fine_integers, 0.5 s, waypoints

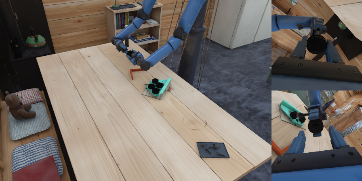R 459 -107 180, 0 100 1, 50 -1 87, 64. L 456 -55 178, 0 -100 -3, 87 2 -50, 50. Base. Camera 1119 1223 891, -39 -70 -60, -88 48 1
45910,-10732,18038,-5192,-19211,-19329,6435,45612,-5490,17839,9279,16137,-15576,4952,0,0,0

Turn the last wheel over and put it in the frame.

45869,-13400,18039,-5180,-19212,-19320,6435,41246,2749,15258,11231,20343,-11941,3960,-4,11,1
